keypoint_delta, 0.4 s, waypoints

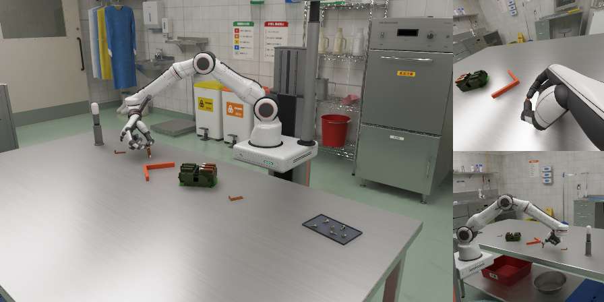R -363 553 1645, 61 68 -41, -56 -1 -83, 0, tips 25 52 155, 26 81 157, 9 64 89, -14 61 79, -31 59 72. Base. Camera 598, 0 33 95, 100 1 0

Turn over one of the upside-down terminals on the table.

R489504508t500503498i501496498m500500501r500500501l501500501 B500500500
